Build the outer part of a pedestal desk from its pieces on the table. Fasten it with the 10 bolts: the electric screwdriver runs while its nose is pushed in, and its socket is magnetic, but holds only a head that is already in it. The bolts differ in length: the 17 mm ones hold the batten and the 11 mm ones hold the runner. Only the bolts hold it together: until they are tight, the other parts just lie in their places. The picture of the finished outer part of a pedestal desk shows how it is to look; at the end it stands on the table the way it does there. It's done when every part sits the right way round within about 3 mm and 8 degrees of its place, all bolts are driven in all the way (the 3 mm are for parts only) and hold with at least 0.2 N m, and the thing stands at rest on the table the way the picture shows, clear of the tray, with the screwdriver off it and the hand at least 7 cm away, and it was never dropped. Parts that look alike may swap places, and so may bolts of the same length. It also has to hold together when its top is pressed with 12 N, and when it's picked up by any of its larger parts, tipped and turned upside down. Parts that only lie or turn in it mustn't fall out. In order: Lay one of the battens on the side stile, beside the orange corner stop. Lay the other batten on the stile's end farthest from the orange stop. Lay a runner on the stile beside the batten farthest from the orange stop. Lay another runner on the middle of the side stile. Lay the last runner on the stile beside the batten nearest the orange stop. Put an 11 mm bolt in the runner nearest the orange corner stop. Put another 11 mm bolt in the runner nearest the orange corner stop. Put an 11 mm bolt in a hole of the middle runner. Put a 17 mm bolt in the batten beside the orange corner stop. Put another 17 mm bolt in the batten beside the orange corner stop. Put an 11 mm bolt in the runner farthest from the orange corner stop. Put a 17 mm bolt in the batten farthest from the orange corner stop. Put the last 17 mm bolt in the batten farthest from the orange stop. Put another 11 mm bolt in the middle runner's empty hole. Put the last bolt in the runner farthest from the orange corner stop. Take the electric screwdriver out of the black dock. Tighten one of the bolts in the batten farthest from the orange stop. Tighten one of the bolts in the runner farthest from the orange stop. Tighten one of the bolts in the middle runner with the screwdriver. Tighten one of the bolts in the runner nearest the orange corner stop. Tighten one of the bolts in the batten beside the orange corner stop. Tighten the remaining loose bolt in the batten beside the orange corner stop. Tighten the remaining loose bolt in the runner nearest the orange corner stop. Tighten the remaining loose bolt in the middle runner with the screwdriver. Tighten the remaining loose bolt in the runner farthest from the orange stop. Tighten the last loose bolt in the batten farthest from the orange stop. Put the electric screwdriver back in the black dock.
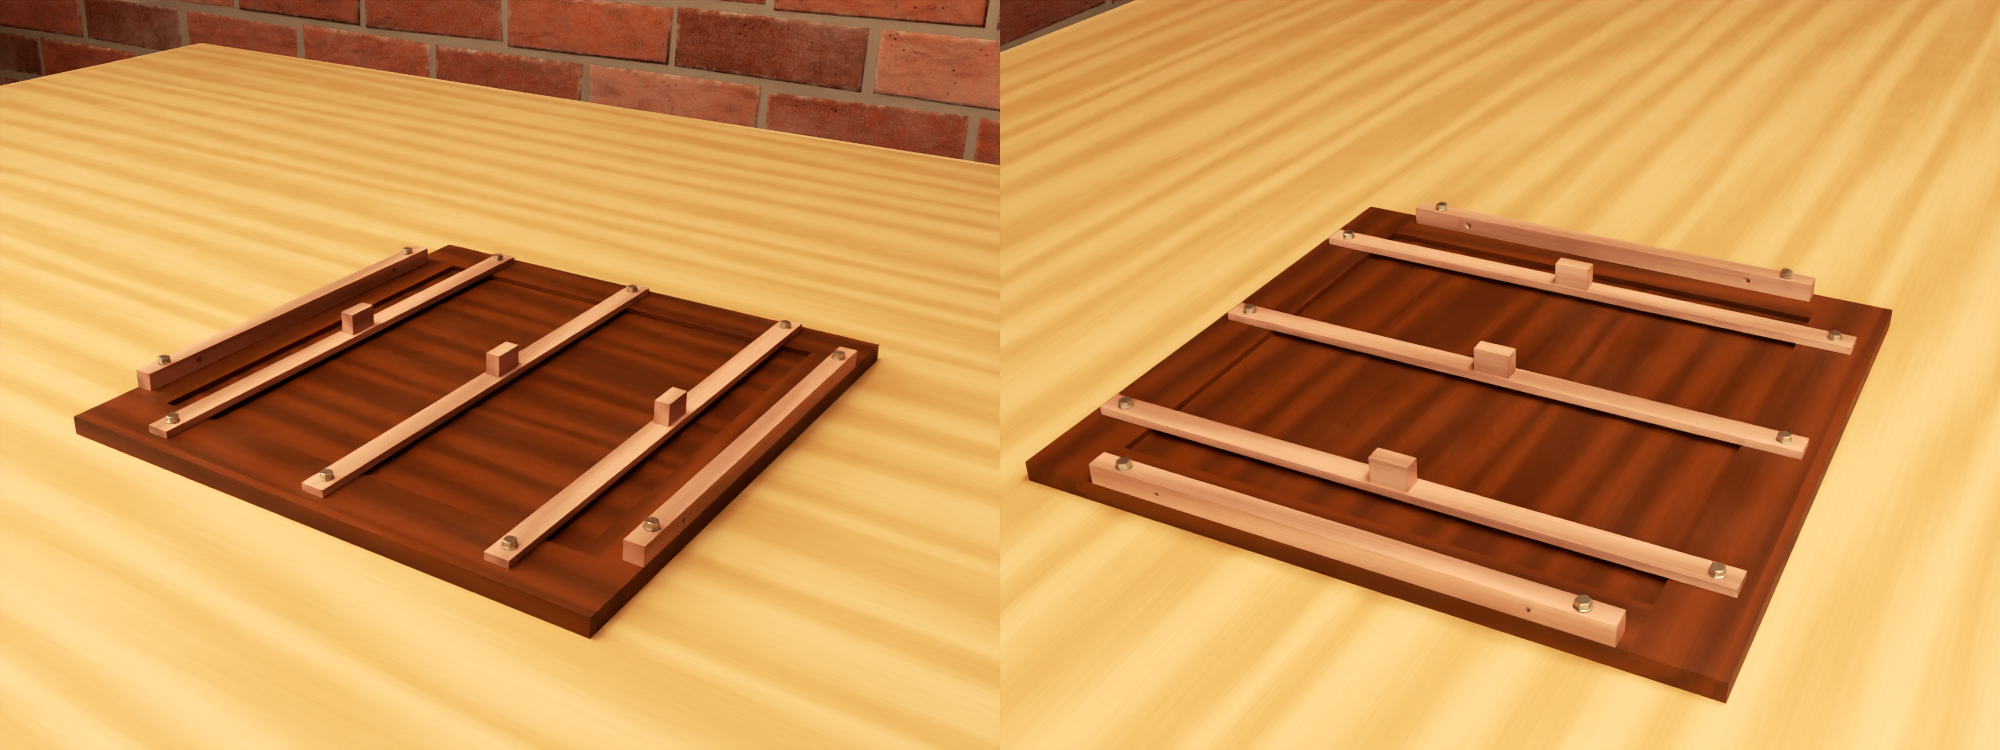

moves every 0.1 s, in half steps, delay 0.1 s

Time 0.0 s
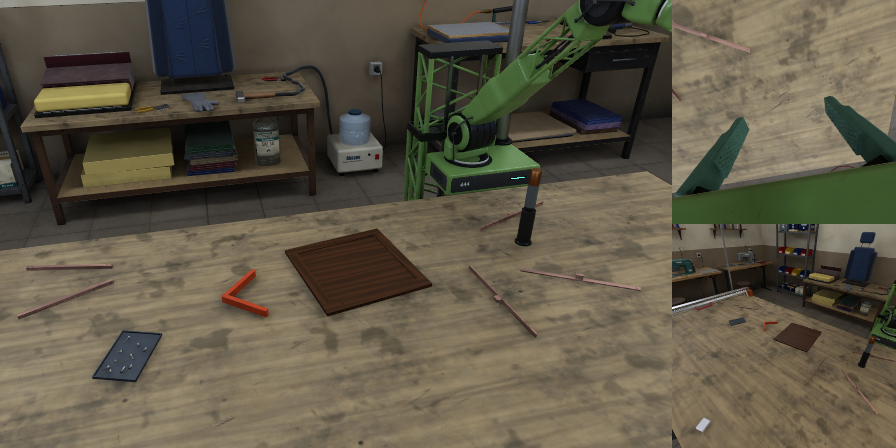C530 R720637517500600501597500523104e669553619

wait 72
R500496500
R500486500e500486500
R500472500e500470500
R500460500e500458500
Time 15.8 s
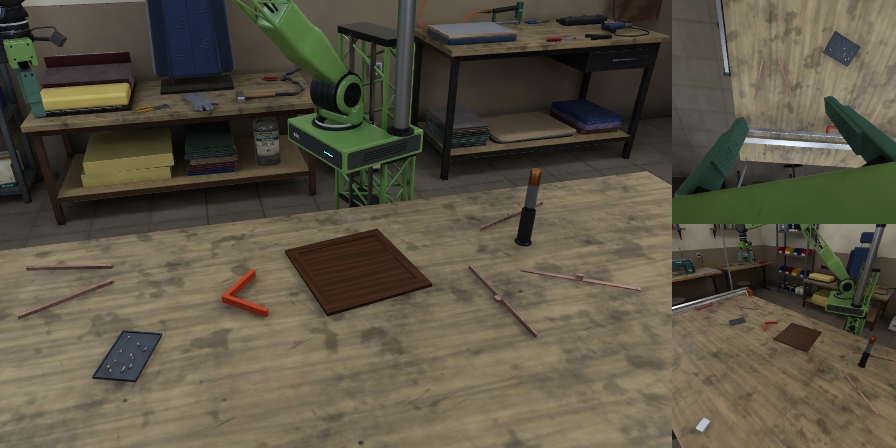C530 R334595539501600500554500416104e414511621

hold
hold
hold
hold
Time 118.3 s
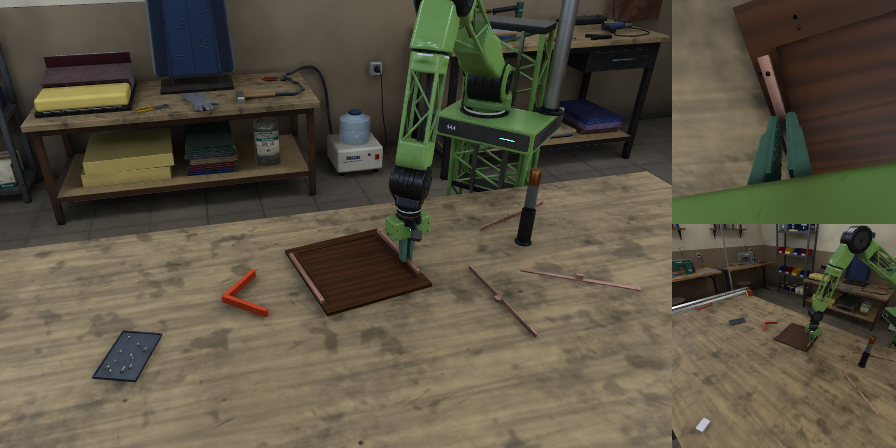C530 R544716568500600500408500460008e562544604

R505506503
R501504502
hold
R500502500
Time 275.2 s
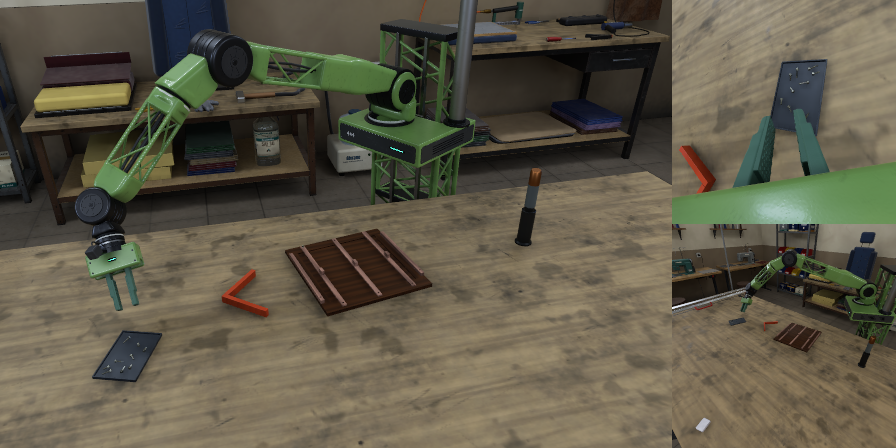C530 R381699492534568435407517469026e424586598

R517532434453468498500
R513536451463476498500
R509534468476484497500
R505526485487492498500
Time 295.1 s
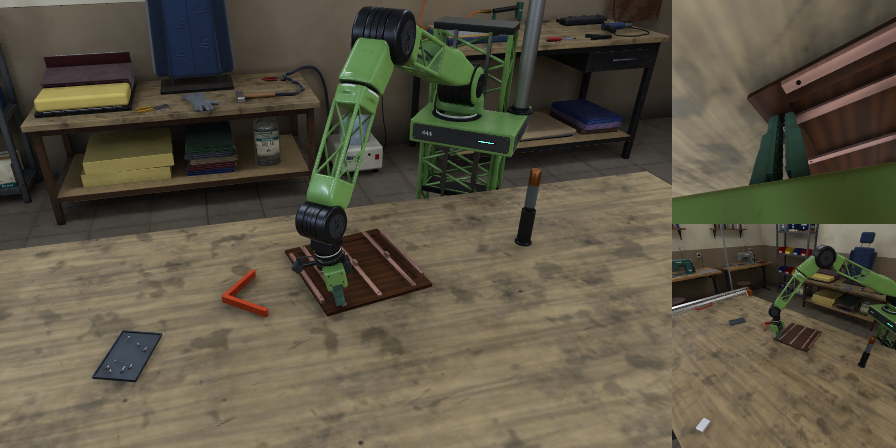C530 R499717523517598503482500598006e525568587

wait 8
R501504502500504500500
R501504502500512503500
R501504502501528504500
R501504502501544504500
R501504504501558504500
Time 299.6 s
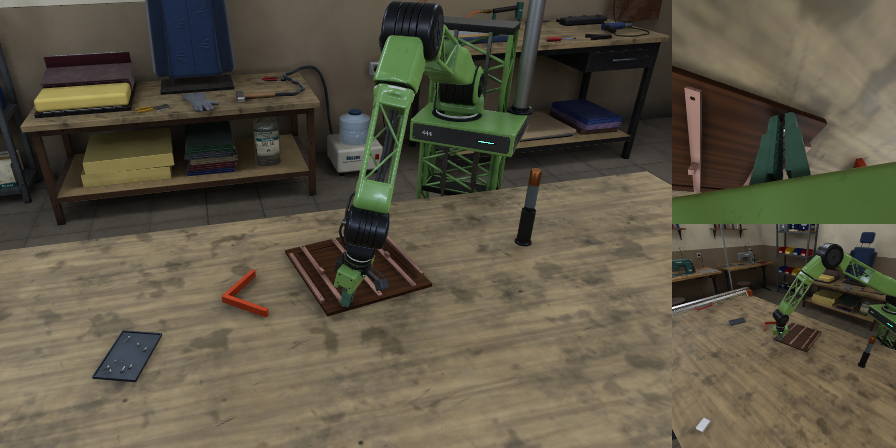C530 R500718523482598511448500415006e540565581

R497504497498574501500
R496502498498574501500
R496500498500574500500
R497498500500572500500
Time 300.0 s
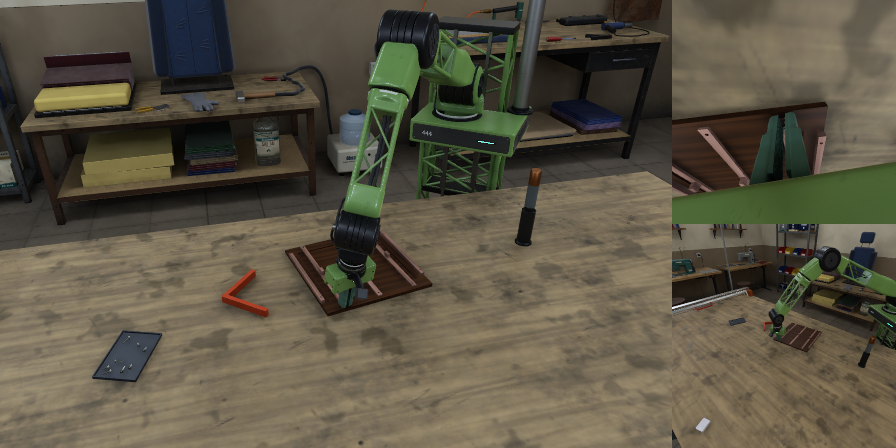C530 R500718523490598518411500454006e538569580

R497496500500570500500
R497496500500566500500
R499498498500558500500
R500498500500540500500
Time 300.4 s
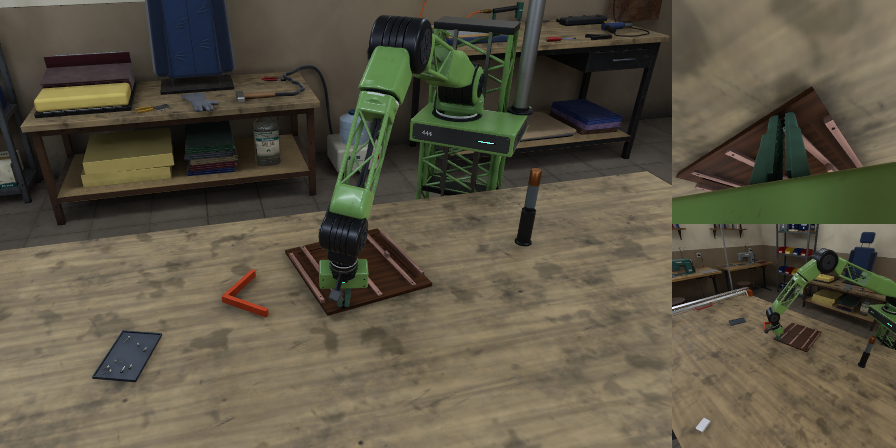C530 R500717522501598521400500504006e534572581

R500498500500524500500
hold
R500498500500504500500
hold
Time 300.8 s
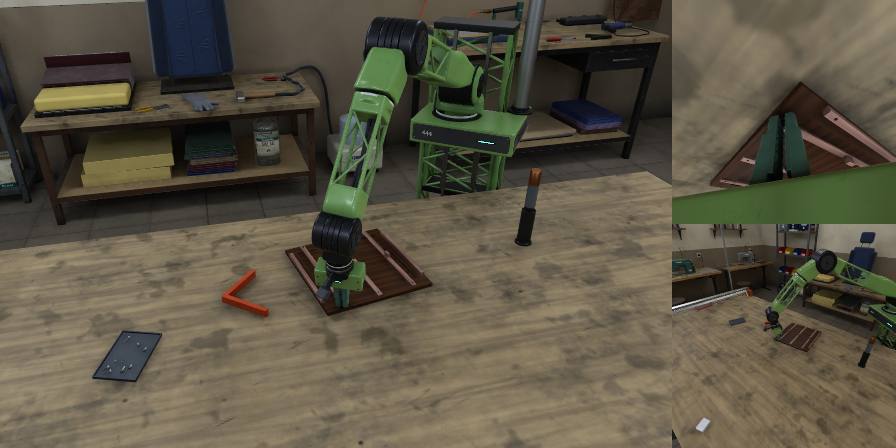C530 R500717522505598520403500525006e532572581

hold
hold
hold
hold
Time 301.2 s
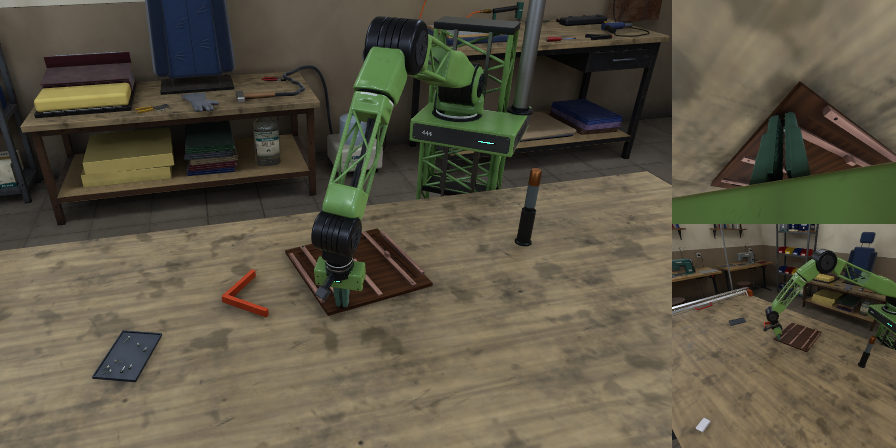C530 R500717522505598520403500526006e532572581

hold
hold
hold
hold
hold
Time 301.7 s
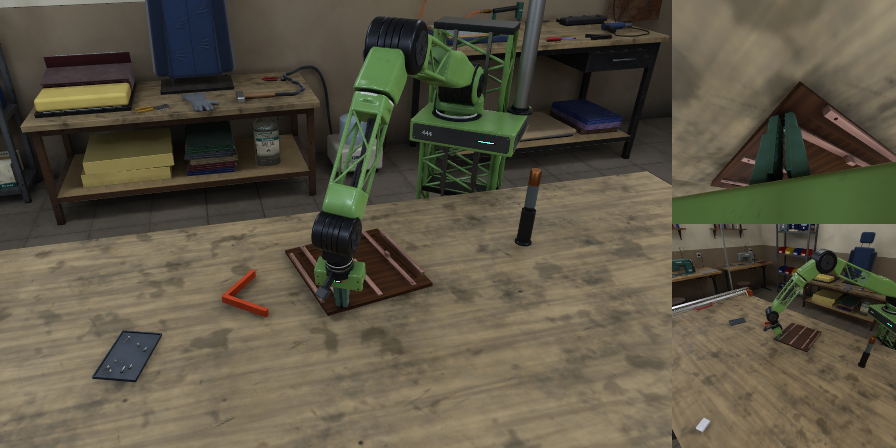C530 R500717522505598520403500525006e532572581

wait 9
R500502500
hold
R500504500
hold
hold
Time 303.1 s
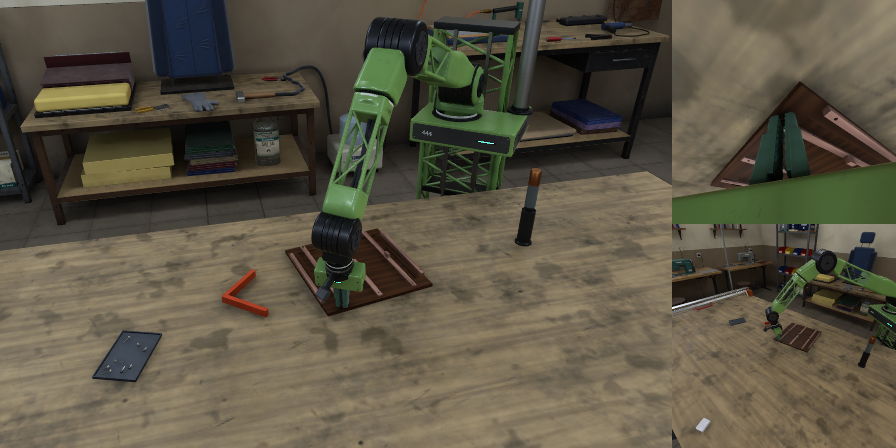C530 R500718522505598520403500525006e532573581

hold
hold
hold
hold
hold
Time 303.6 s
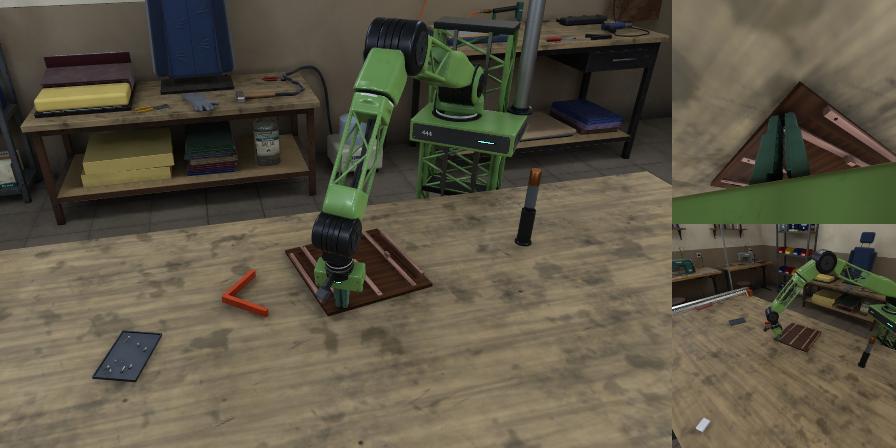C530 R500718522505598521403500525006e532573581

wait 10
R500500500500500500514
R500500500500500500505
hold
hold
R500498500
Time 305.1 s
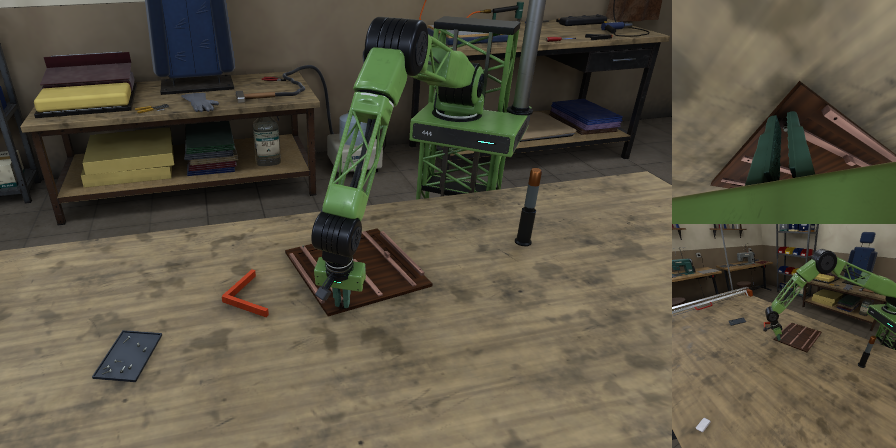C530 R500718522505598521403500525011e532573581

R498494501
R500488503500500500509
R501480504
R501476504500500500514
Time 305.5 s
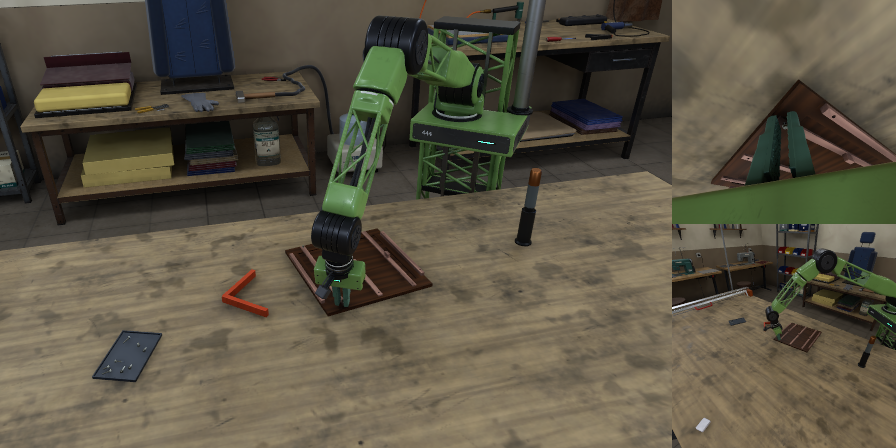C530 R500716523505598521403500525012e532572582

R501478504
R501486504
hold
hold
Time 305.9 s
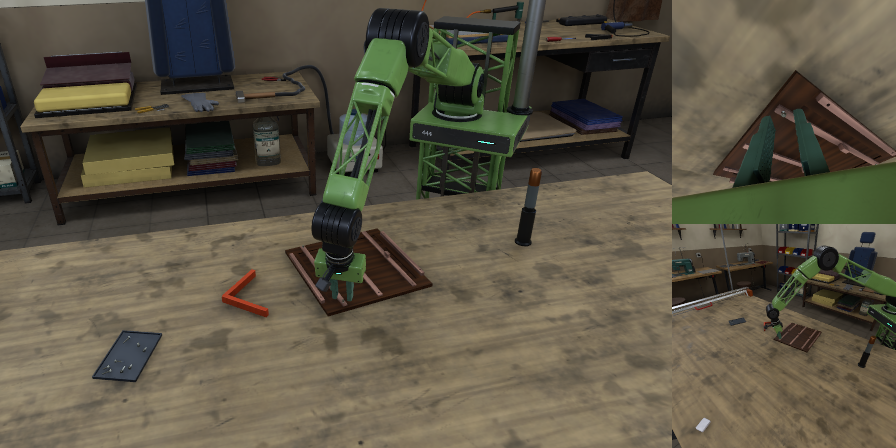C530 R500712523505598520403500525026e532568583

hold
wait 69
R500498500
R500486500
R500468500
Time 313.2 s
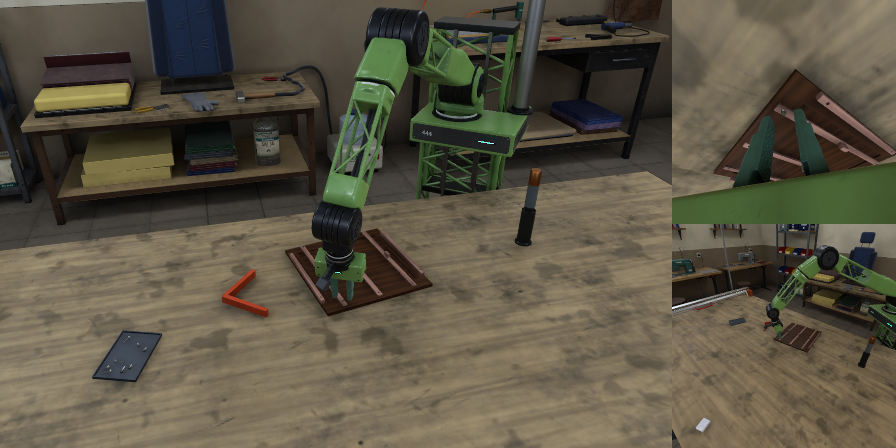C530 R500712524505598521403500525026e532568583

R500442500
R501424502
R500430500
R500452500
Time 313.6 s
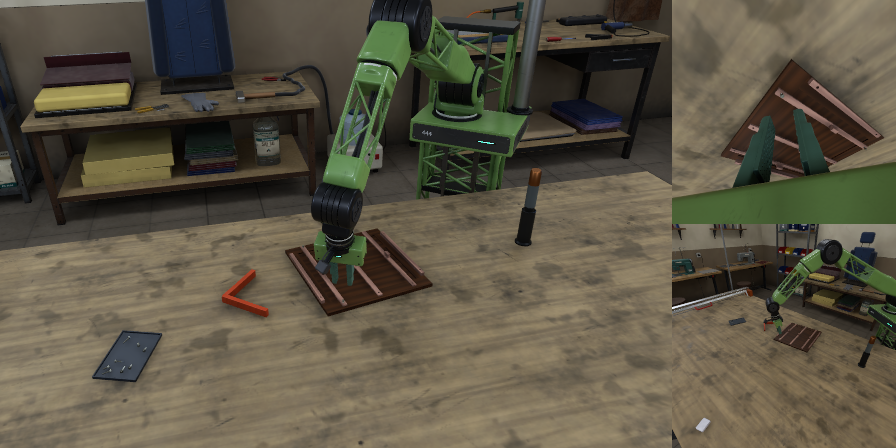C530 R500699524505598520403500525026e534560586

R499480498
R500492500
hold
hold
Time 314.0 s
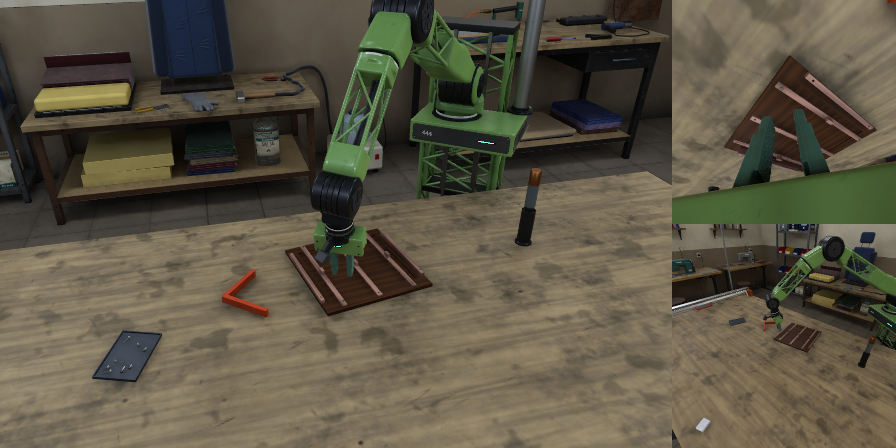C530 R500694523505598520403500525026e535556588

hold
B502498500
B506494502
B512487503
B517479505
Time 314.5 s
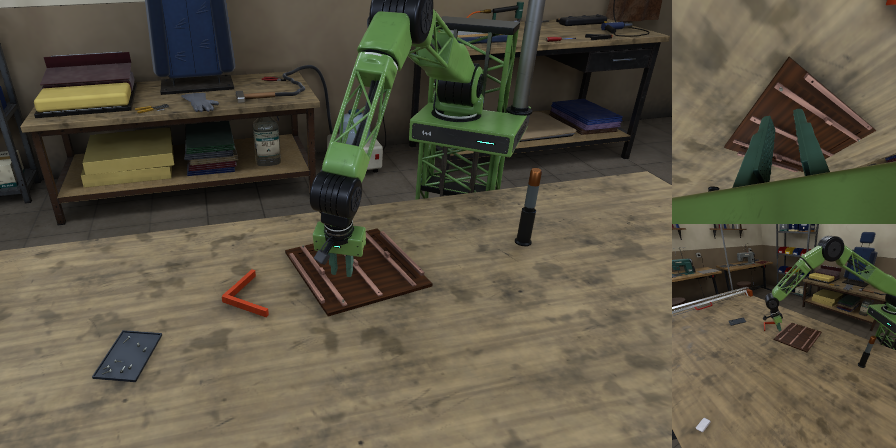C530 R499694523505598520403500525026e534556587

B522472506
B528467508
B532462509
B535456511
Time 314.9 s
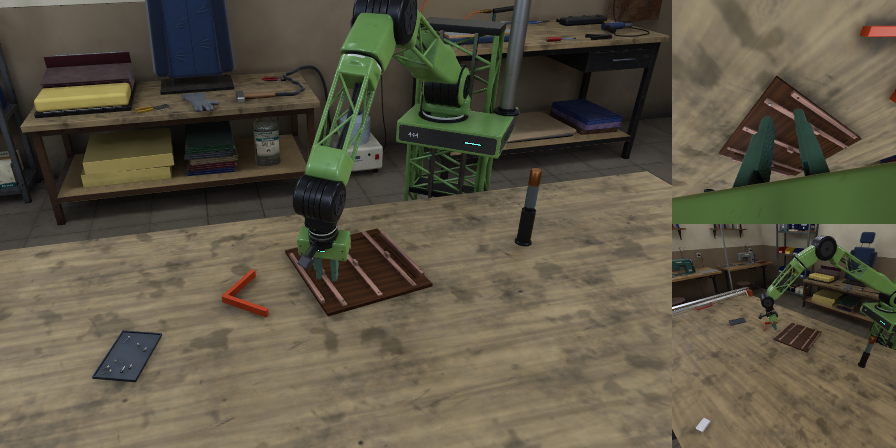C530 R489694518504598521403500523026e523556583

B538452511
B540448512
B542445512
B543444513
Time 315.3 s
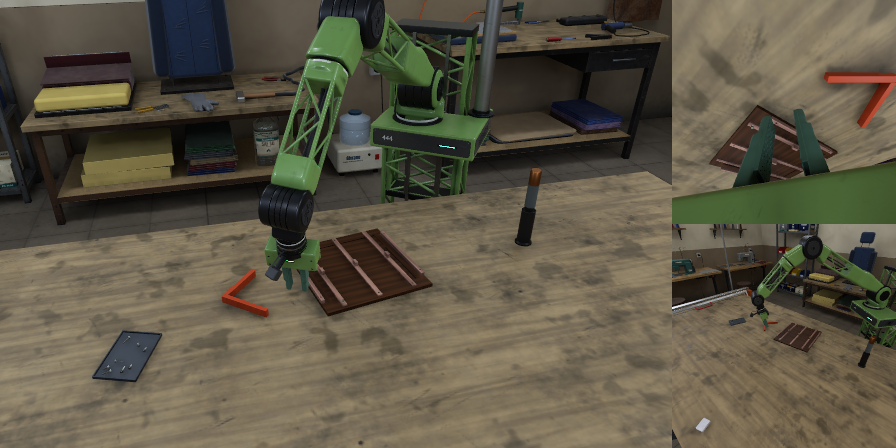C530 R472695508504598521402500520026e503556575

B542443513
B541443513
B540444513
B538445512
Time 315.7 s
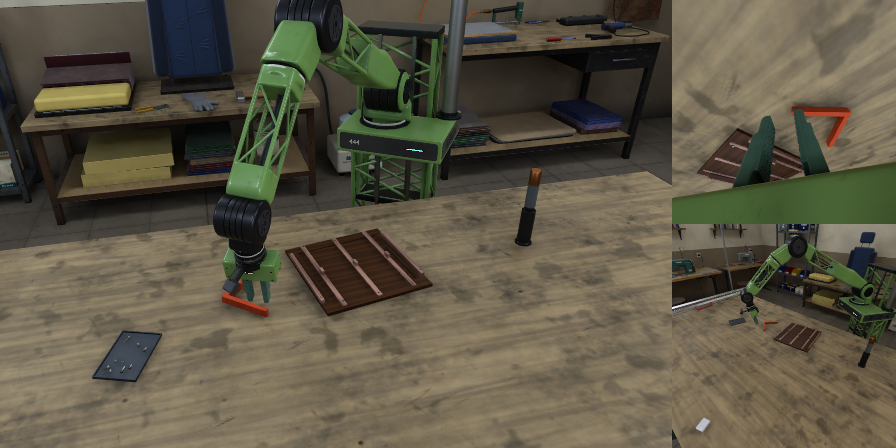C530 R451694497503598521401500516026e479556565

B535448512
B532452511
B528457510
B524462508
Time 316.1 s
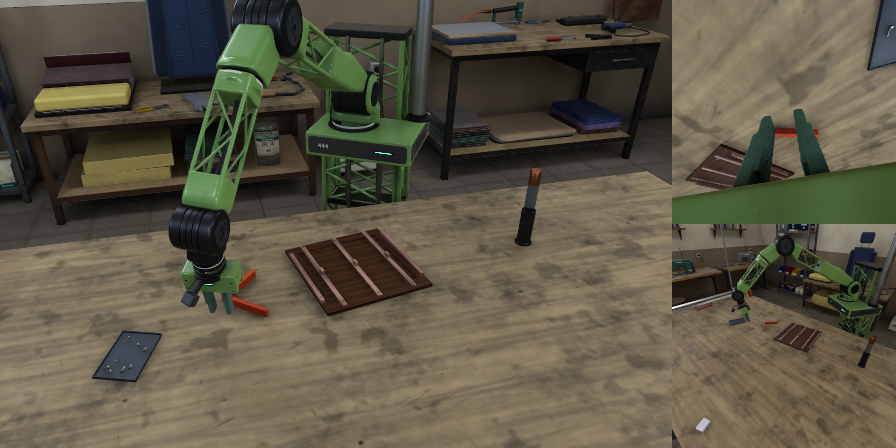C530 R432694488502598521401500513026e459556557

B520468506
B516475505
B511482504
B506490503
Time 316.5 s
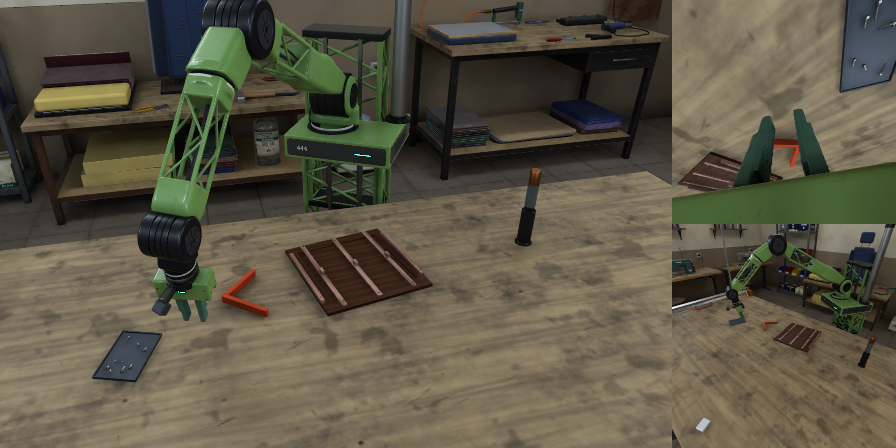C530 R420694482502598521401500511026e446556551

hold
hold
hold
hold
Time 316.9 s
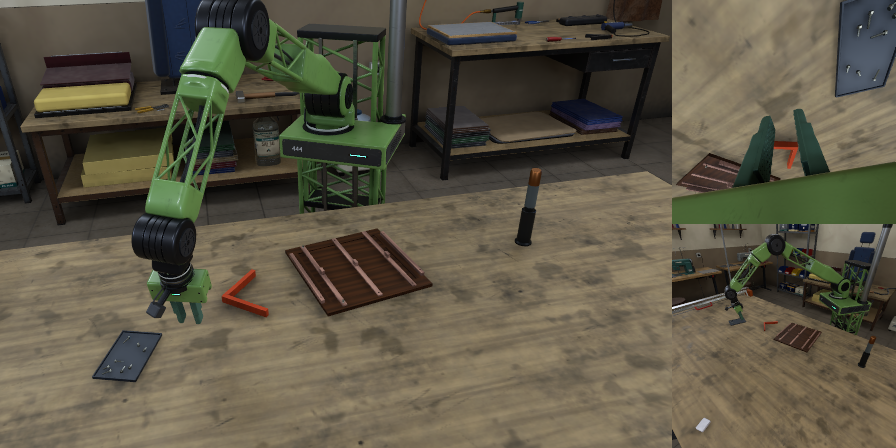C530 R419694481502598521401500510026e444556551

hold
hold
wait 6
R497498500502492499500
R494496502503482497500
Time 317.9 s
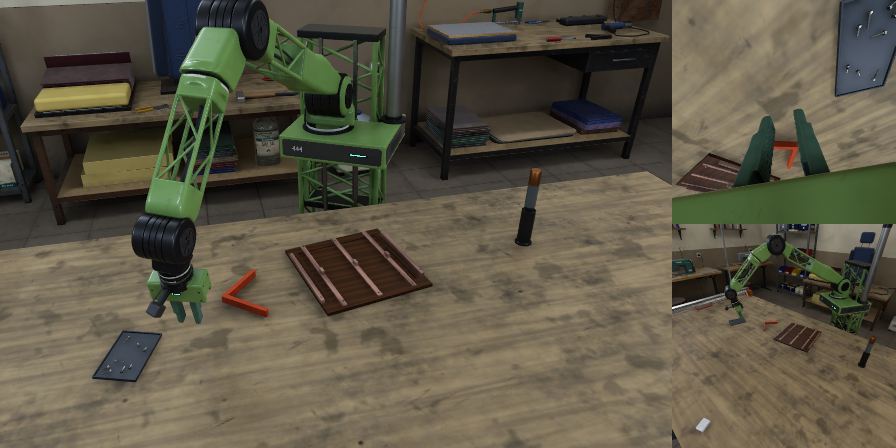C530 R419694481502598521401500510026e444556551

R490494504506466495500
R484492503508452493500
R480492504512442492500
R478492506515436490500
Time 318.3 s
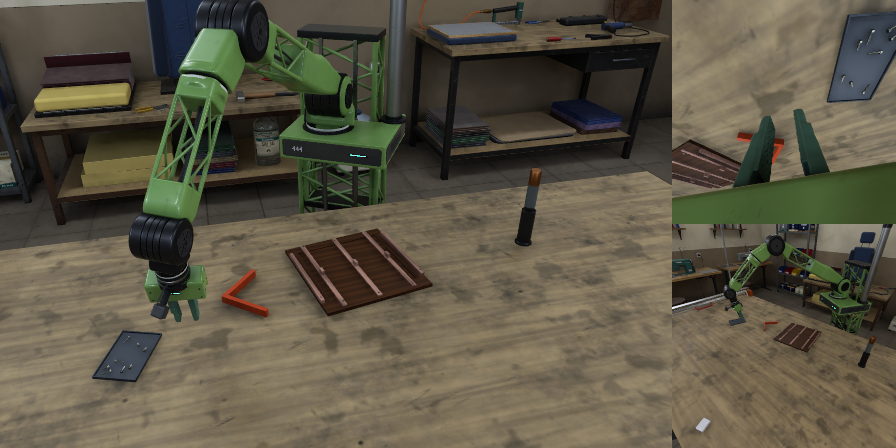C530 R417693482500597525401503487026e443557550

R478492506515432487500
R478494506517432485500
R478494506519434486500
R478500506521436484500
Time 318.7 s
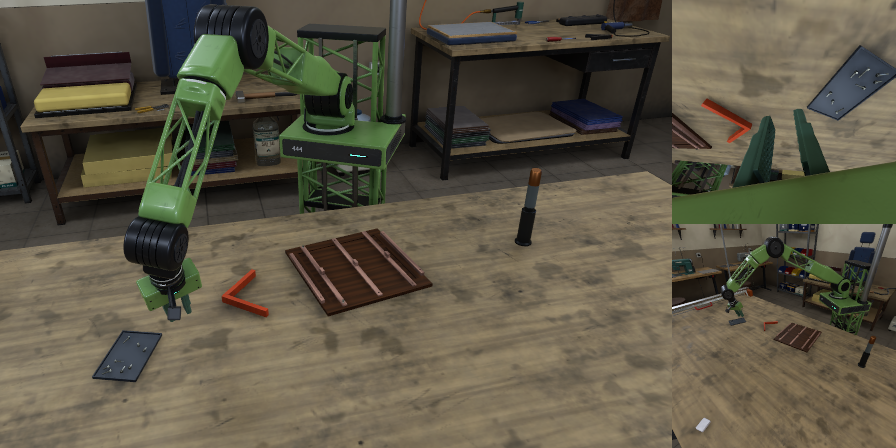C530 R412691483494594534419516443026e443561548

R477500507521436482500
R477498507521436482500
R476500506523438480500
R477502504526438478500
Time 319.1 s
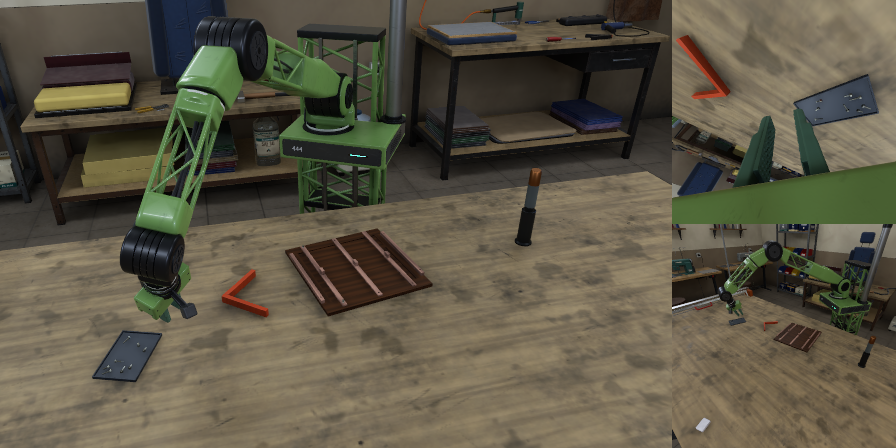C530 R407691485488589543457535416026e443566546

R476504506527440476500
R476502506528440478500
R477504507529442475500
R477508504532444472500
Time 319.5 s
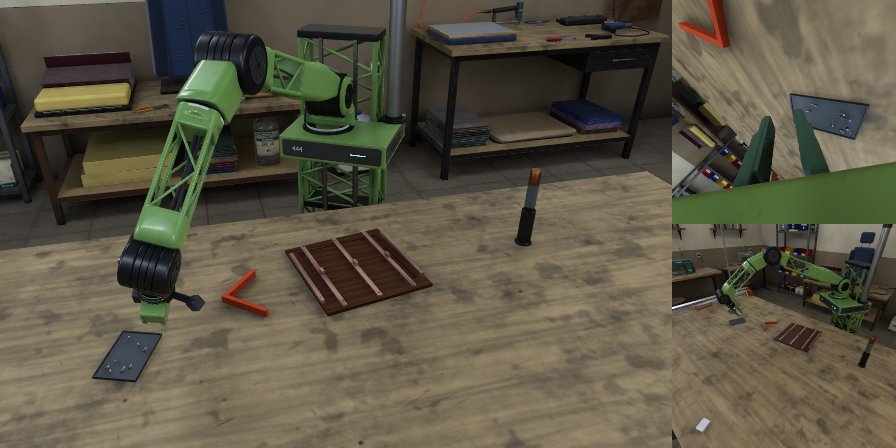C530 R402691486481583553504555416026e442573543

R476508506533446471500
R477510504535446470500
R478510506535448470500
R477514507536450468500
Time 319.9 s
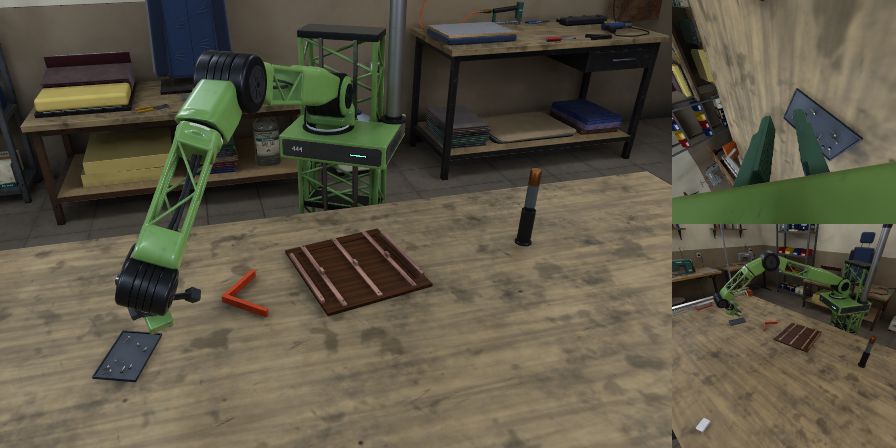C530 R397693487475574562548566442026e441582539

R476514506536452465500
R476516506539452463500
R476516506539454463500
R477520504542458463500
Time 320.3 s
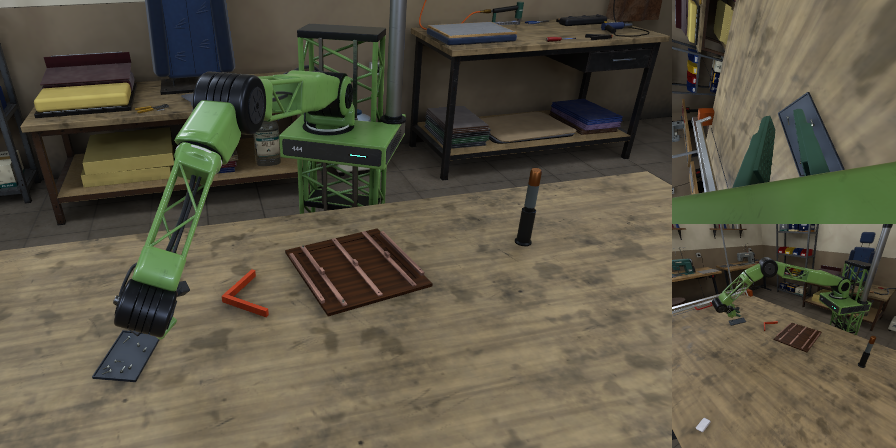C530 R392696488469564571579559482026e441593536

R476520506542460460500
R477524504542462460500
R478524506542466460500
R480528504541470462500
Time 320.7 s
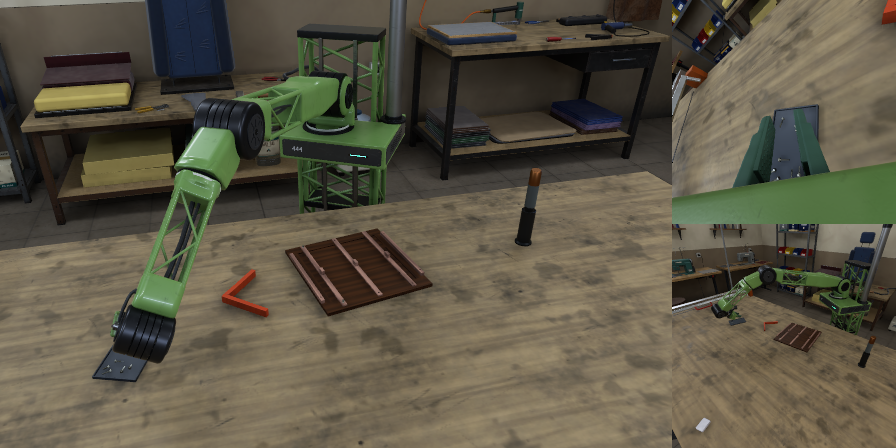C530 R386700489463551578592532522026e439607534

R483534505532478469500
R487534503521486479500
R493528501512492489500
R497522500
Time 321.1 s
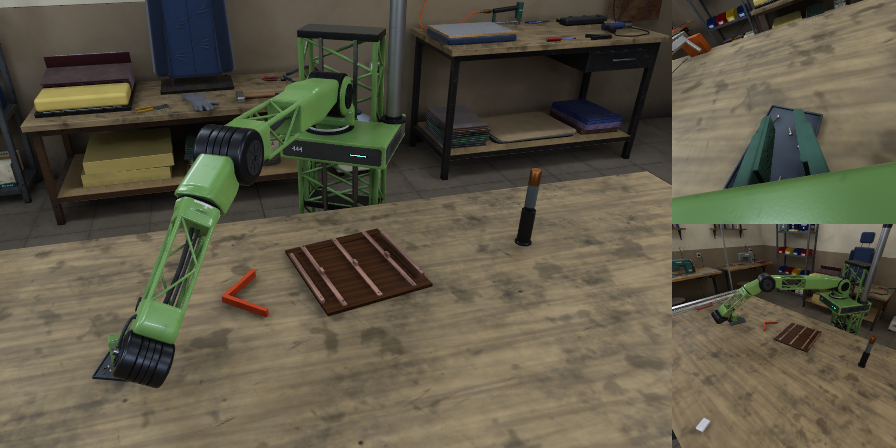C530 R383707490461542582591503542026e438620532

hold
R500504500500500500500
hold
hold
